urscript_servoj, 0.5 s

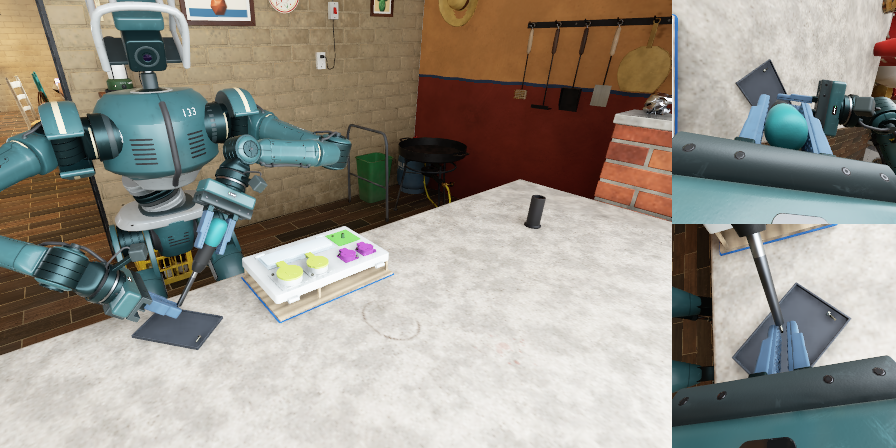R joints 75 53 -91 96 -61 52 -64, 466 -126 48, -1 70 -72, 100 1 0, 9. L joints 76 30 -74 112 -114 64 -97, 471 -32 166, 36 -56 -75, -8 -82 57, 34. Torso joints 304. Base. Camera 1163 -209 530, -74 51 -43, 57 82 -1
servoj([1.3023, 0.9197, -1.5883, 1.6810, -1.0637, 0.8991, -1.1199]) # right
rq_move(234) # right
servoj([1.3287, 0.5233, -1.2868, 1.9491, -1.9874, 1.1231, -1.6862]) # left
rq_move(175) # left
set_torso([0.304])
set_base([0.000, 0.000, 0.0000])

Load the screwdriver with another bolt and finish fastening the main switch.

servoj([1.2977, 0.9352, -1.5798, 1.6769, -1.0502, 0.9127, -1.1409]) # right
rq_move(232) # right
servoj([1.3307, 0.5287, -1.2832, 1.9506, -1.9829, 1.1240, -1.6878]) # left
rq_move(254) # left
